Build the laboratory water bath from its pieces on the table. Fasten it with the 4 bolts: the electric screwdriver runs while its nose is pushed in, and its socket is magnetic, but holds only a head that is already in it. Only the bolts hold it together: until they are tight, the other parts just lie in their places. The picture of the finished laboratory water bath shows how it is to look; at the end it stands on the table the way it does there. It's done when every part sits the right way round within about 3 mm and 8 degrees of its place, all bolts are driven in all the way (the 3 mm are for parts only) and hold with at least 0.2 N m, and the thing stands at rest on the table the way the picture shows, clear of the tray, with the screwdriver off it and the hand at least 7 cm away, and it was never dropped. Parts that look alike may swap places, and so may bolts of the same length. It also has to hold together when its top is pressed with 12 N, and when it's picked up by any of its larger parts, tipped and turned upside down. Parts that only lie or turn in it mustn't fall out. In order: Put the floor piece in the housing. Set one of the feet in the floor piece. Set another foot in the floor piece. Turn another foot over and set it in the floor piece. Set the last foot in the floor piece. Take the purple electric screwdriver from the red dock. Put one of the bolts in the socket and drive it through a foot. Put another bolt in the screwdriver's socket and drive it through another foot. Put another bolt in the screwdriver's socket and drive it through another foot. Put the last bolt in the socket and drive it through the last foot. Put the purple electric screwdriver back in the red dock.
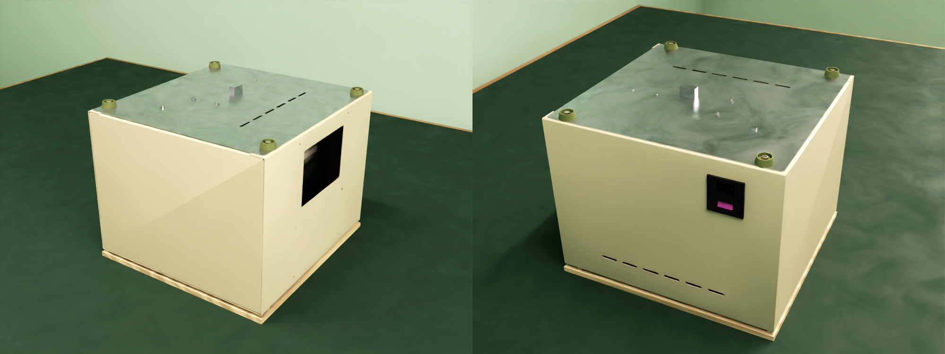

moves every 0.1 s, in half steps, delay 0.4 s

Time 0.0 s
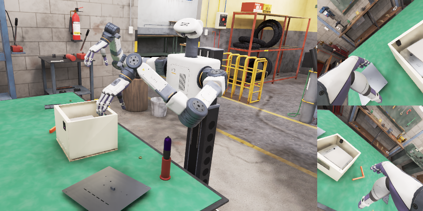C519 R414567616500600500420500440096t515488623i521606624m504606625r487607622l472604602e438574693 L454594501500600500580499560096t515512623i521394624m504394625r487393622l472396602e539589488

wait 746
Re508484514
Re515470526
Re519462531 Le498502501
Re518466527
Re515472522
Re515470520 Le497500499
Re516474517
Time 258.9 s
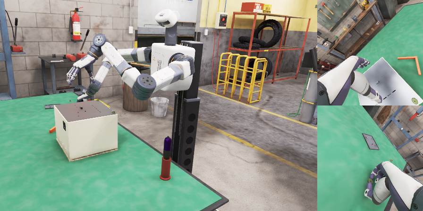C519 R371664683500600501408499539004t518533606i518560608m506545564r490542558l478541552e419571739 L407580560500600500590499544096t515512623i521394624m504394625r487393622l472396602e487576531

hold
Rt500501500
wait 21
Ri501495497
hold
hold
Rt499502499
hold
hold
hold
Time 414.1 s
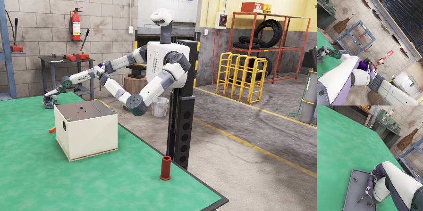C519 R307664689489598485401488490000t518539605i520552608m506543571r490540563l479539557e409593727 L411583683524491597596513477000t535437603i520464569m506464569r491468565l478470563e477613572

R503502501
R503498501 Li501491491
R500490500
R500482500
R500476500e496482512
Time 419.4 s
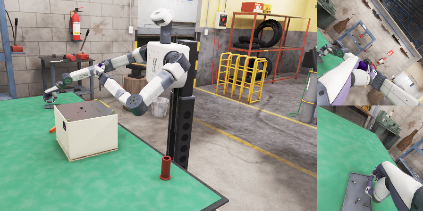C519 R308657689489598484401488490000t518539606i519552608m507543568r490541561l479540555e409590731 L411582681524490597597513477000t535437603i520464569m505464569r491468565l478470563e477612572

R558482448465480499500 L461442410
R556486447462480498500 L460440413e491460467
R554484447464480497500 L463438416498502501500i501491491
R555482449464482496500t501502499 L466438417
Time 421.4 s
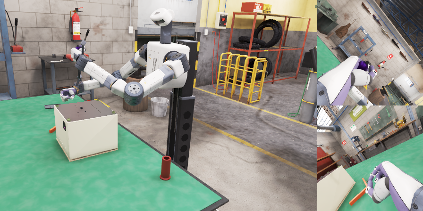C519 R361632640541527413413482453000t518540605i519552609m507543568r490541561l479540555e429614739 L391550634525492597596513477000t535437603i520463569m505464569r491468565l478470562e473591555

R559480439480480472500e517532452
R557482444481482471500
R553486454485484474500
R542488461489486479500e517522467
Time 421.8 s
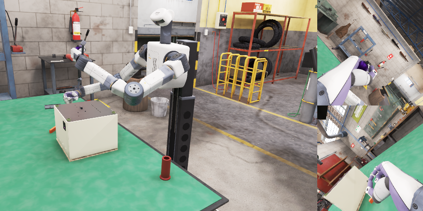C519 R374627627557501418418491444000t518540605i519552609m507543568r490541561l479540555e431620730 L391550634525492597596513477000t535437603i520463569m506464569r491468565l478470562e473592555

R526490474492492486500 Lm500490488
Rt500502500
Ll500490483
Lm499490488
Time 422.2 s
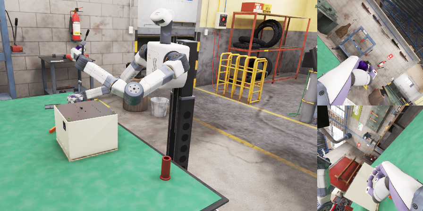C519 R384623618564482425424498435000t518540605i519552609m507543568r490541561l479540555e434625722 L391550634525492597596513477000t535437603i520463569m506464569r491468565l478470562e473592555

Ri501497498 Lr498489487
hold
Li502492490
hold
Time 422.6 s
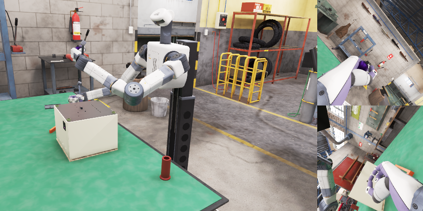C519 R386623616564479427425499434000t517540606i519552609m507543568r490541561l479540555e435626720 L391550634525492597596513477000t535437603i520463569m506464569r491468565l479470562e473592555

hold
hold
Lr499489487
hold
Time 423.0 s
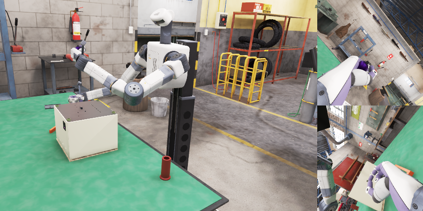C519 R386623616564479426425499434000t517540606i519552608m507543568r490541561l479540555e435626721 L391550634525492597596513477000t535437603i520463569m505464569r490468565l479470562e473592555

hold
Lm500490488
Li501491491
Lr500489486l499490483
hold
Rt501502498i500498499
Ll500490483
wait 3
Ll499490483
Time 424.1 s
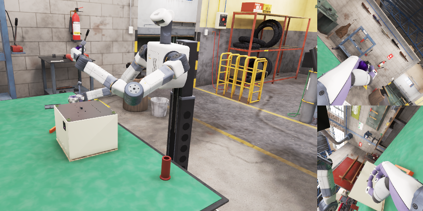C519 R386623616564479426425499434000t518539606i519552608m507543568r490541561l479540555e435626721 L391550634525492597596513477000t536437603i520463569m505464569r491468565l478470562e473592555

Lr499489486
hold
Rt500502499
hold
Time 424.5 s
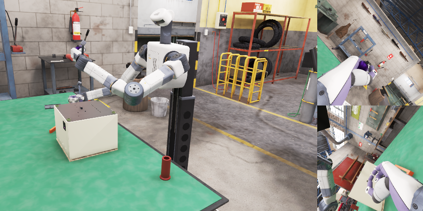C519 R386623616564479426425499434000t518539606i519552608m507543568r490541561l479540555e435626721 L391550634525492597596513477000t536437603i520463569m505464569r491468565l479470562e473592555

hold
hold
hold
hold
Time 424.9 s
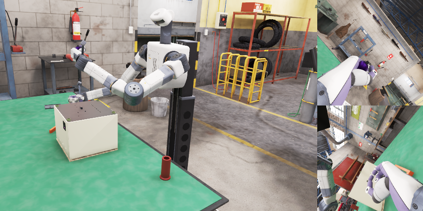C519 R386623616564479426425499434000t518540605i519552608m507543568r490541561l479540555e435626721 L391550634525492597596513477000t536437603i520463569m505464569r491468565l478470562e473592555

Li501492490m501490488
Lr498489486
hold
hold
Lm500490488
hold
hold
Lr499489486
hold
Lm499490488
hold
Ll500489483
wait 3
Lr500489486
hold
hold
Ll499490483
hold
Lm500490488
Lr499489486
hold
hold
Ri500497498 Li500491491
hold
hold
Li501491491
hold
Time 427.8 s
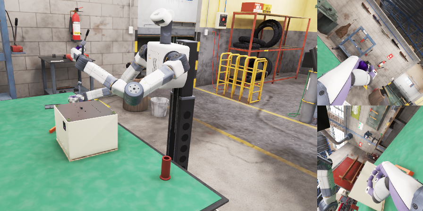C519 R386623616564479426425499434000t518540605i519552608m507543568r490541561l479540555e435626721 L391550634525492597596513477000t536437603i520463569m505464569r491468565l478470562e473592555

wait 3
Lm501490488
hold
Li502492490
Rt500502500
Lr498489486
Lm500490488
hold
hold
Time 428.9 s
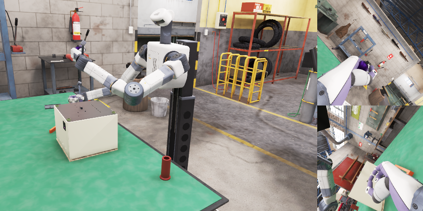C519 R386623616564479426425499434000t518539606i519552608m507543568r490541561l479540555e435626721 L391550634525492597596513477000t535437603i520463569m506464569r491468565l479470562e473592555

Lm499490488r499489486
hold
Rt501502498
hold
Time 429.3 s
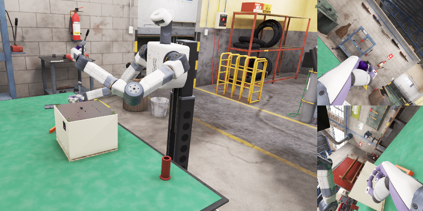C519 R386623616564479426425499434000t518539606i519552608m507543568r490541561l479540555e435626721 L391550634525492597596513477000t536437603i520463569m506464569r490468565l478470562e473592555

Ri500498499
Li501491491
hold
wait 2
R500488500500496500500 L497510499
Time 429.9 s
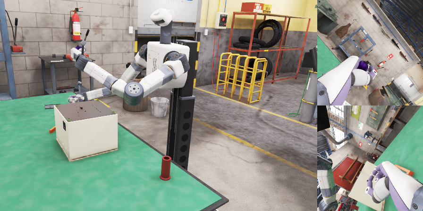C519 R386623616564479426425499434000t518539606i519552608m507543568r490541561l479540555e435626721 L391550634525492597596513477000t536437603i520463569m505464569r491468565l478470562e473592555

R500472500500490500500 L493526499497500499500m500490488
R499454498500484500500 L490544498499500498500r500489486
R499444498500480500500 L491556495
R499446498500484500500 L494554496499500498500
